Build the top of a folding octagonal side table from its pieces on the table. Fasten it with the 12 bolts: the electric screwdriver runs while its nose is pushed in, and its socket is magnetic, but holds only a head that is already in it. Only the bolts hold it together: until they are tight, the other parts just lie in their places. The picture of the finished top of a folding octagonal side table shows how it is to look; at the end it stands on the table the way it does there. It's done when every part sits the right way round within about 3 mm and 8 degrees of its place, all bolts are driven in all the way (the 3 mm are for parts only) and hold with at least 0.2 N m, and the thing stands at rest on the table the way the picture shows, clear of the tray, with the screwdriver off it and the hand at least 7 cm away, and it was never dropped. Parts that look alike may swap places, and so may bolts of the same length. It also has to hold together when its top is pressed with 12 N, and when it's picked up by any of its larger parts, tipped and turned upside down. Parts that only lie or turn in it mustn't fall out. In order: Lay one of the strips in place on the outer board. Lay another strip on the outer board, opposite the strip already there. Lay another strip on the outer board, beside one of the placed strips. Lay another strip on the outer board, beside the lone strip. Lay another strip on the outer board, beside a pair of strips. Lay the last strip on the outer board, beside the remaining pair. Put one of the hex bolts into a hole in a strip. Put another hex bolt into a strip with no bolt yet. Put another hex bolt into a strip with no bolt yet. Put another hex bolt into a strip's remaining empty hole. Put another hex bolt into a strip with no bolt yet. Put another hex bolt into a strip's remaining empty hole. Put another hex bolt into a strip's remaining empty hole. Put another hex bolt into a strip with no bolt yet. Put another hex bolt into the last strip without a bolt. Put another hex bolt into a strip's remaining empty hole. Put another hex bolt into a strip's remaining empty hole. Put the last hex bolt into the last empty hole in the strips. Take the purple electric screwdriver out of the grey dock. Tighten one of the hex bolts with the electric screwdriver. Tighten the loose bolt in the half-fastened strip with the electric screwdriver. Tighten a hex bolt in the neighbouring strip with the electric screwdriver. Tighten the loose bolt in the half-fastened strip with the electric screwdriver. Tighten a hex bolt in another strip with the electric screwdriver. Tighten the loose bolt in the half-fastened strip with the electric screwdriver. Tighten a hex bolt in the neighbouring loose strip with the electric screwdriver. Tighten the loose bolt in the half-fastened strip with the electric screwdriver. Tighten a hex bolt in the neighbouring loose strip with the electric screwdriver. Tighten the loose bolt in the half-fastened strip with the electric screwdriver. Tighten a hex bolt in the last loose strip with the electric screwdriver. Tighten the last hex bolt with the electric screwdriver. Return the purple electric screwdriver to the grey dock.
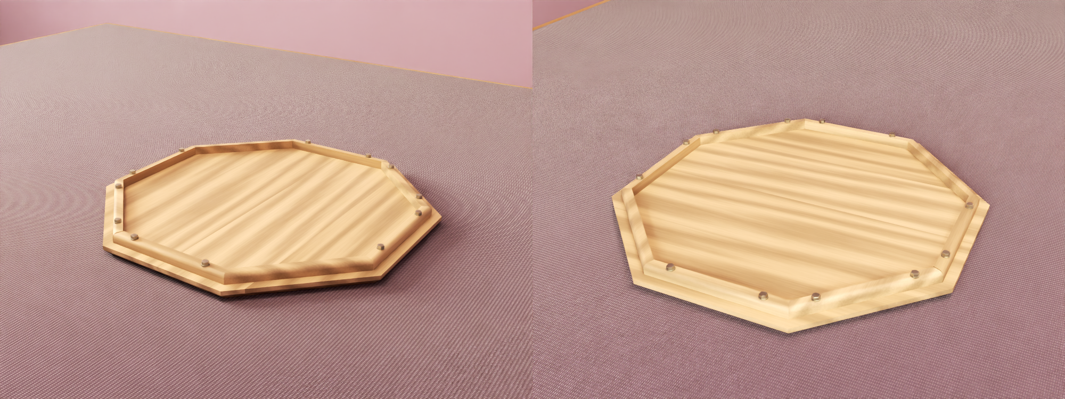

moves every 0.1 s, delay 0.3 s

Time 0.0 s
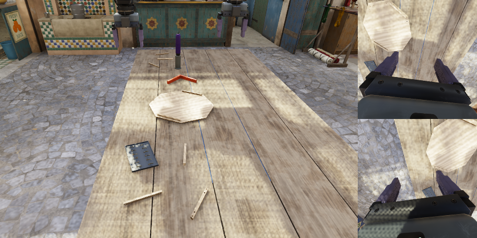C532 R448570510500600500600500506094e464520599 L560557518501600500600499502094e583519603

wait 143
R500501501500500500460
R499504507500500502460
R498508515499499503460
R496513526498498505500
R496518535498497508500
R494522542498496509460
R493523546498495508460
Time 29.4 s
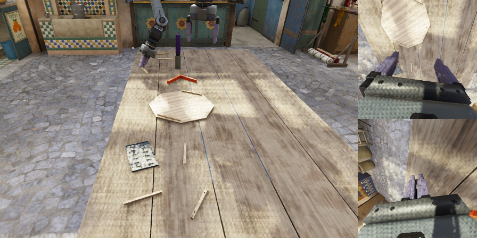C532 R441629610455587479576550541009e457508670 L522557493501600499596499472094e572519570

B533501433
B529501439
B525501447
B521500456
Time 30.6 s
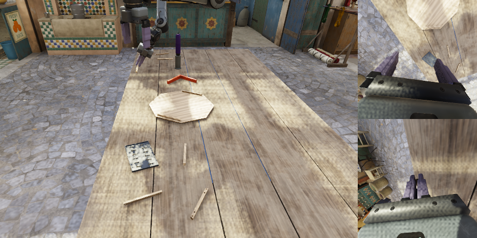C532 R435629619450587499586550507009e475508668 L463557479500600499577499436094e537519528

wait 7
L500502500
R500499500e500502504 L500505500e500505500
L500507500
Re500505507 L500508500e500510500
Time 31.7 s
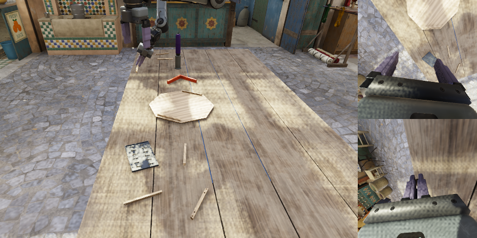C532 R435629619450587499586550507009e475508668 L463557479500600499577499436094e537519528

Re500507508 L500510500e500513500
Re500508509 L500513500e500515500
Re500507509 L500514500e500514500
Re500508509 L500516500e500516500
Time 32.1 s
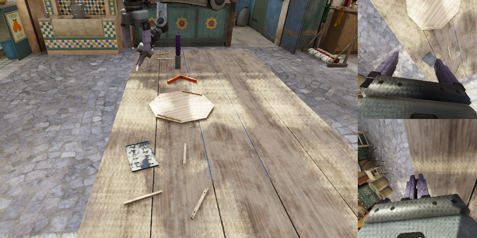C532 R435629619450587499586550507009e475509669 L463560479500600499577499436094e537522528

Re499509510 L500517500e500517500
Re499510510 L500518500e500519500
Re500511510 L500519500e500520500
Re500512510 L500520500e500521500
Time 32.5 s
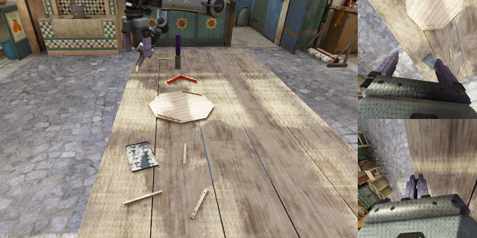C532 R435629619450587499586550507009e475513673 L463567479500600499577499436094e537528528

Re499512510 L500521500e500522500
Re499512510 L500522500e500522500
Re500513509 L500522500e500522500
Re500513508 L500522500e500522500
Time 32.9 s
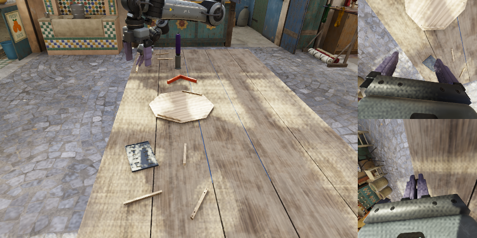C532 R435629619450587499586550507009e475518678 L463576479500600499577499436094e537537528

Re500513508 L500521500e500522500
Re500513507 L500520500e500521500
Re500512507 L500520500e500520500
Re501512506 L500519500e500519500
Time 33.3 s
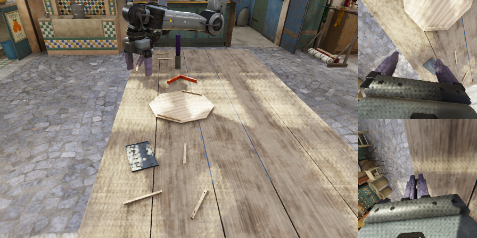C532 R435629619450587499586550507009e475523682 L463586479500600499577499436094e537547528

Re501512505 L500518500e500519500
Re501511504 L500517500e500517500
Re501510504 L500516500e500515500
Re501509503 L500514500e500514500
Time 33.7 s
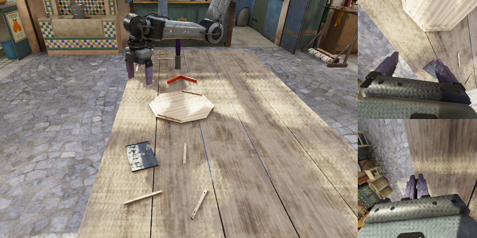C532 R435629619450587499586550508009e475529685 L463595479500600499577499436094e537556528

R500501500 L500512500e500512500
R500501500 L500510500e500510500
L500508500
L500506500e500506500
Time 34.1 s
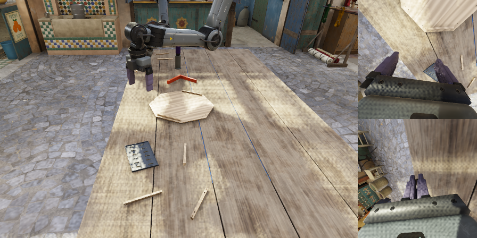C532 R435629619450587499586550507009e475533687 L463602479500600499577499436094e537563528

R500501500 L500504500
hold
hold
hold
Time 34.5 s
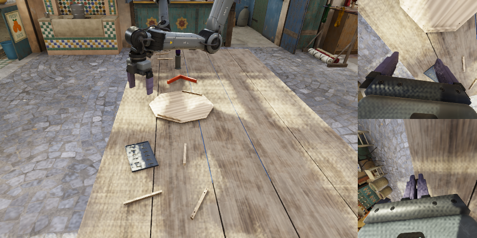C532 R435629619450587499586550507009e475535688 L463605479500600499577499436094e537567528

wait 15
R499500499 L500500500500500500460
R497499493497500500500 L499500502498502501460
R495498486494500501500 L499500503496505502460
R492497476490500502500 L499500505494508503500
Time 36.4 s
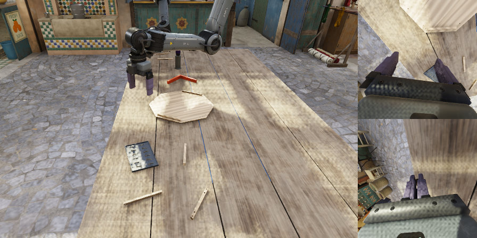C532 R435629619450587499586550507009e475536688 L463606479500600499577499436094e537567528

R490496465485499502500 L498499506492511505460
R490495460483499500500 L497498508491513506471
R490494458482499499500 L498498510490514506500
R493494457482499498500 L498498510490515506500
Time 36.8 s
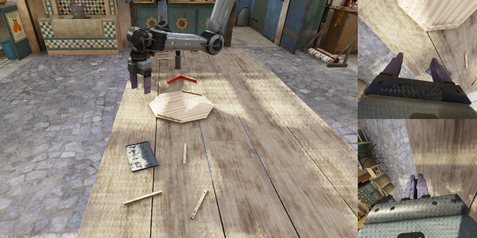C532 R433628612449585491585552503009e473537688 L463606481497600494572498431064e540568529

R497494458482499496500 L498498510490515505500
R499493460482498495500 L498497510490514505500
R500493461482498494500 L497497510490514505500
R502495464484498492500 L497497511490515505500
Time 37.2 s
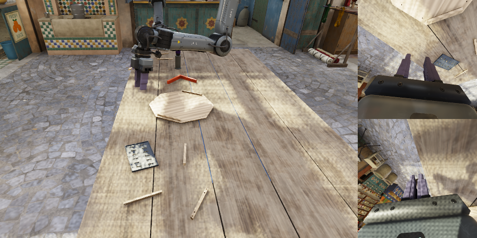C532 R429625593449580469586550490009e467539686 L462605484485597481556492418035e550570530

R504495465484497491500 L497496511490515505500
R507495468485497489500 L496496510491515505500
R510495471486497488500 L496497510491515504500
R511494473487496487500 L497497512491516504500
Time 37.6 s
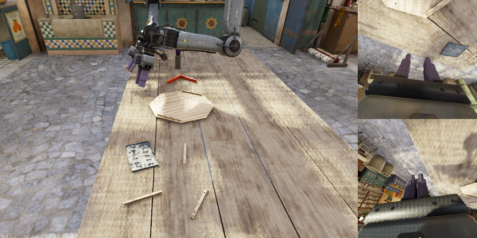C532 R429623575457574447590538480009e459542685 L460603489473591470537481409035e562570523

R512494475489496486500 L497497511491516504500
R513495478490496486500 L497497512491515504500
R514495481491496485500 L497497512491515503500
R515495484493496483500 L498497512491516503500
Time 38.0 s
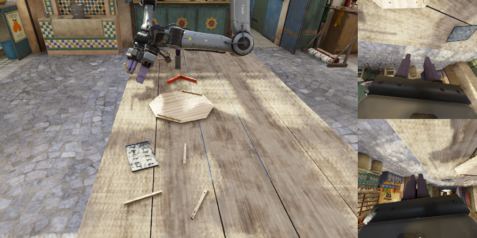C532 R433620562473566430596517478009e452543682 L459602494459584465517469406035e570565511

R514495487495495483500 L498497513491516503500
R515495490496495483500 L498497513491516502500
R515494493497496483500 L498498513492516502500
R514494496498496482500 L499498514492516502500
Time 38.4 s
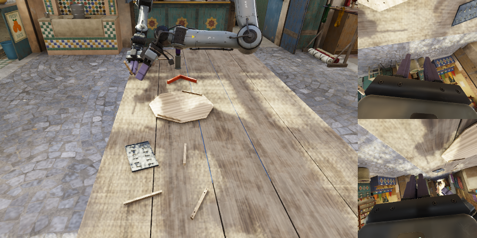C532 R440618553492561421598491483009e446544680 L457600499447577465496456410035e573555495

R514495498500495482500 L498497514491516502500
R513495500502495483500 L498497514491517501500
R513495502503496483500 L498498514492517501500
R512496504504496483500 L498498515492516501500
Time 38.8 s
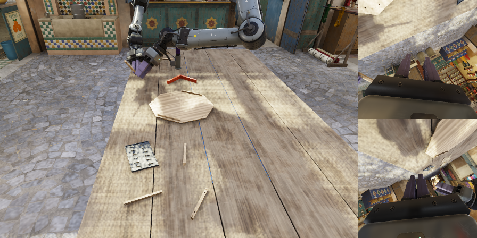C532 R447615549513556418593464490009e439544677 L456599505436570469477444420035e573548486

R511496506505496483500 L498497515492516500500
R509496507507496483500 L498496515492517500500
R508496508508496484500 L499497515492517500500
R508496510509497485500 L499498515492516499500
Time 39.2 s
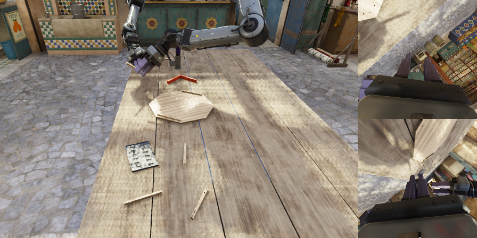C532 R453613550532553422581441493009e433544675 L455597511428566478459434437035e572545482

R507496513510497485500 L499498516493517498500
R506497514510497485500 L499498516493517498500
R504497513511497486500 L499498515493517498500
R504497514512497488500 L499498517493517498500
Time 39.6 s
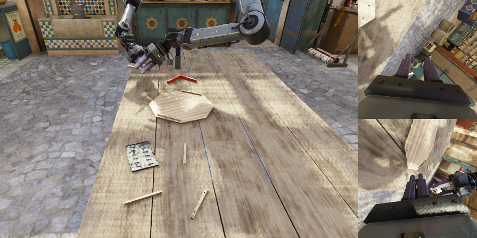C532 R457611554549552430564424489009e427542672 L454596518424564488445427458035e571542480

R502497513511498489500 L500498517493517497500
R501497510508499492500 L501499517494517497500
R501498506505499495500 L500499515494517496500e484490491
R501499503 L501499516494517495500
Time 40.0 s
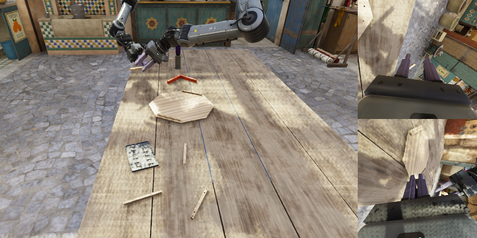C532 R460610560563551442548415477009e422541670 L453595525425566501435426482035e569539477

R500500501501500499500 L501499516494517495500
L502499517494517495500
L502498516495516495500
L501498516495516494500
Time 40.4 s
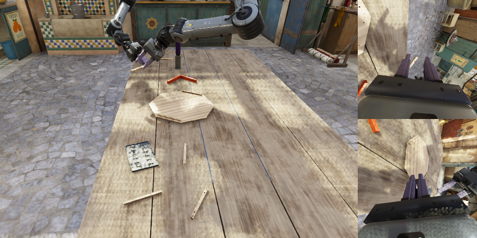C532 R460609564568550447540414470009e420541669 L453594533431571514430429508035e562535473

L500499516495517493500
L500499516495516492500e463486499
L501500516495515492500
L499505516497513493500
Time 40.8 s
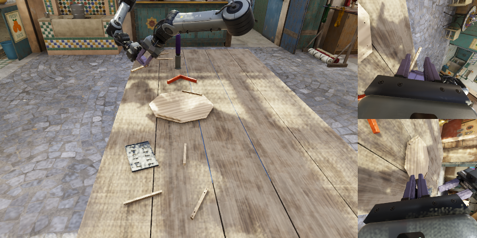C532 R460609564568550447540414469009e420541669 L454594541441577524429437532035e552531472

L497511514498510495500
L496512510499505497500
L496510505499502498500
L498506502
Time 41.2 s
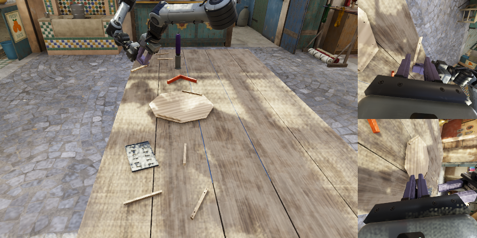C532 R460609564568550447540414470009e420541669 L454594548457585530433447551035e537527473

L498503501
hold
hold
hold
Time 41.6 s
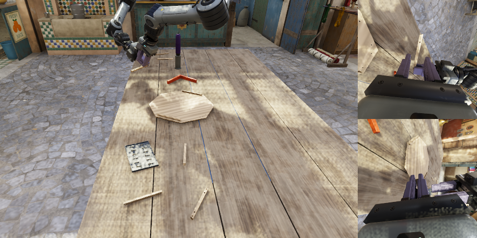C532 R460609564568550447540414470009e420541669 L452599551461587531434450556035e532528475

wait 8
L500501500
L499504501
L497508503500500501500
L495512504500501501500
L495514504
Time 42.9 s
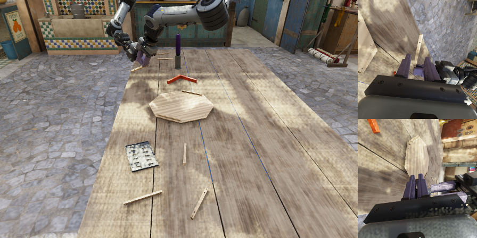C532 R460609564568550447540414470009e420540669 L452599551461587531434450556035e532529476

L495513504
L496510504
L497506502
L498503501
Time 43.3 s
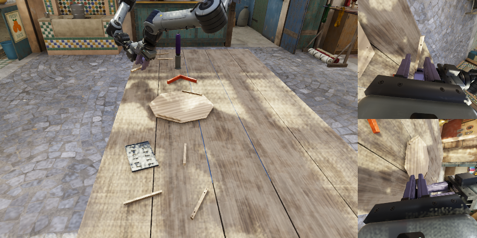C532 R460609564568550447540414469009e420541669 L450605553461586532435450556035e531531478

L499502500
hold
hold
L500500500500500500464
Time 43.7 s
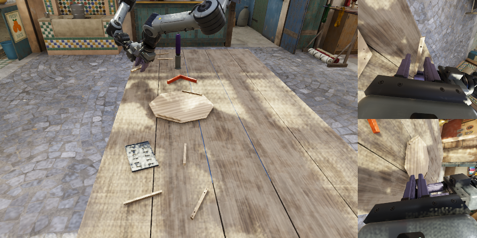C532 R460609564568550447540414470009e420540669 L448607554460586531435449556035e530533479

hold
hold
hold
hold
L501500500
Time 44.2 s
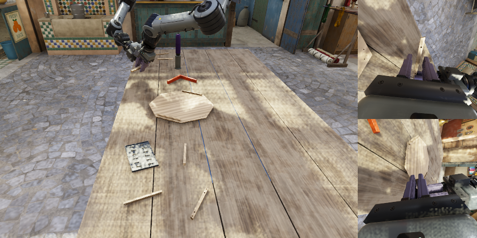C532 R460609564568550447540414470009e420541669 L448607554460586531435449556022e530533479

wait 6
R499500500500500500517
hold
hold
hold
hold
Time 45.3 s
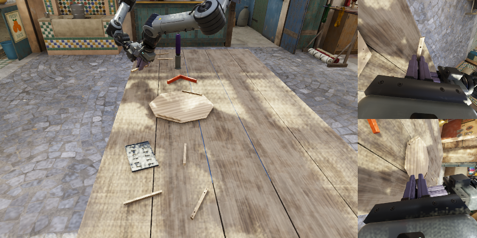C532 R460609564569550447540413470009e420541669 L448607554460586531435449556008e530533479

hold
R499499501
R496496503
R492493506
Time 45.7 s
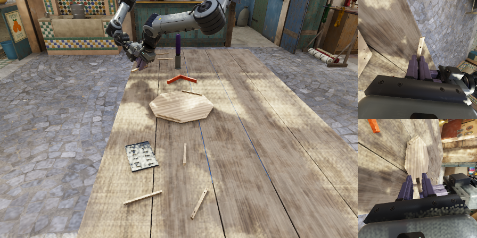C532 R460609564568550447540413470026e420541669 L449607554461586531435450556008e530533479

R487490510
R485489512
R488491509
R492494506
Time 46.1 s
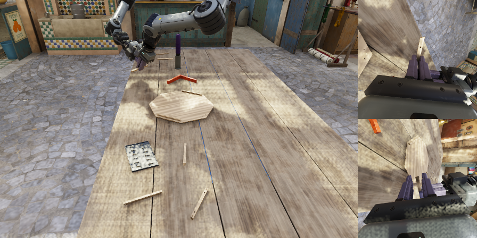C532 R458607565568550447540414470026e418538670 L449607554460586532435449556008e530533479

hold
R499499501
hold
R500500500
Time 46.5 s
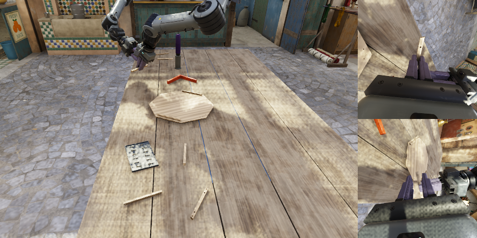C532 R453603569568550447540414470026e415532673 L448607554460586532435449556008e530533479

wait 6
L502503497499499499500
L506507494498498497500
L512514488496497493500
L517521481494495490500
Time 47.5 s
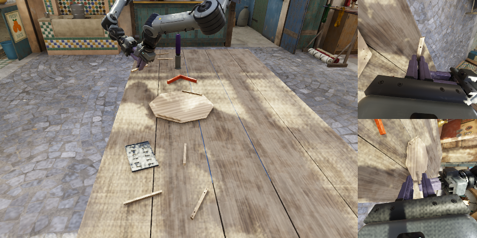C532 R452603569568550447540413470026e415532673 L448607554460586531435449556008e530533479

L521526478493494488500
L524528477492493487500
L525528476492492487500e493502504
L525529476492493486500
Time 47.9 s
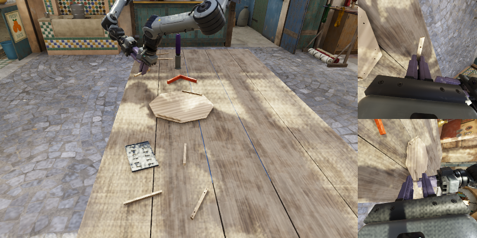C532 R452603569568550447540413470026e415532673 L453614549467591524427459555008e529533480

L524528476492493487500
L523526479493493488500
L518520484495495491500
L510513490496497494500
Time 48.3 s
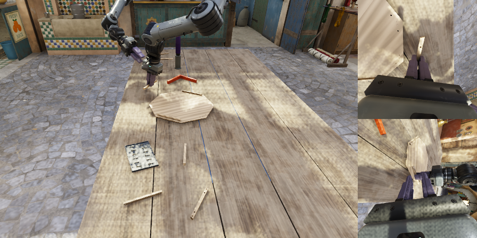C532 R452603569568550447540413470026e415532673 L464627538485598511415482550008e527535482

L505508495
L502504498499499499500
L502501499
hold
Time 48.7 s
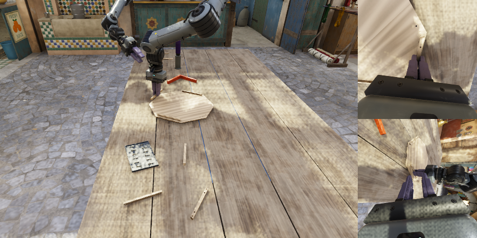C532 R453603569568550447540413470026e415532673 L472636531499600502410498544008e525537485

L500500500
hold
hold
hold
hold
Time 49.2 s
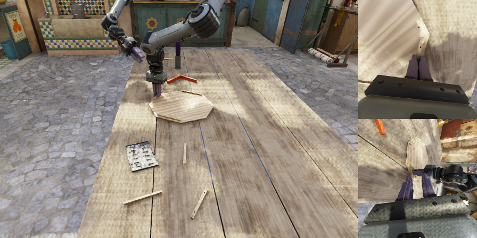C532 R452603569568550447540413470026e415532673 L473637530500600501410499543008e525538485

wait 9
L499500500
L498501500500501499500
L497503500
L496504500500501500500
L497505501
L498505501
L499504501
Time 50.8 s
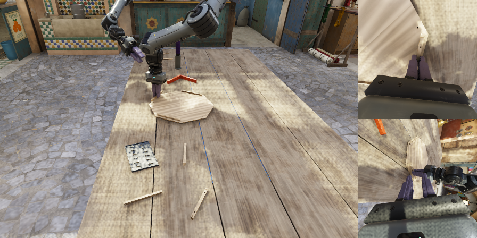C532 R452603569568550447540413470026e415532673 L472638530500600501410500544008e524538486

L500504500
L502503500
L502502500
L502502499
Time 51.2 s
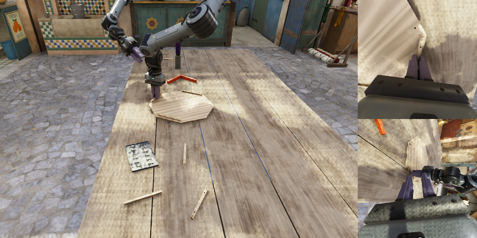C532 R452603569568550447540413470026e415532673 L471640530500600501411500545008e523538487

L501502499
L501503500
L500503500
L500504499
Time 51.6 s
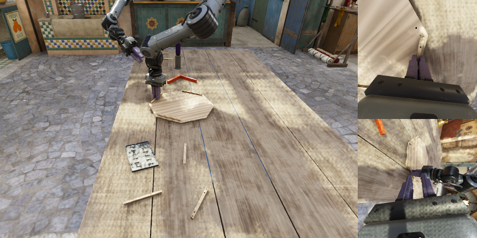C532 R452603569568550447540413470026e415532673 L471641530500600501411500545008e524539487

L500504499
L500500500
hold
hold
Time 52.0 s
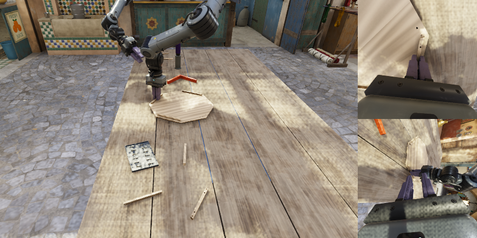C532 R453603569568550447540413470026e415532673 L472642530500600501411500545008e524539487

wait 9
L500500499500500500518
hold
hold
hold
hold
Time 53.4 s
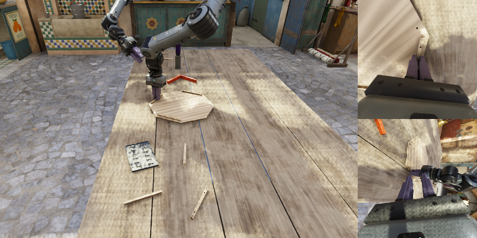C532 R452603569568550447540413470026e415532673 L472642530500600501411500545008e524539487

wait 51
R498500501500499500503 L500499500
R493501502499497501500 L500495500
R486501503498494503500 L500490498499501500500
R478502506496490505500 L501484494499501501500
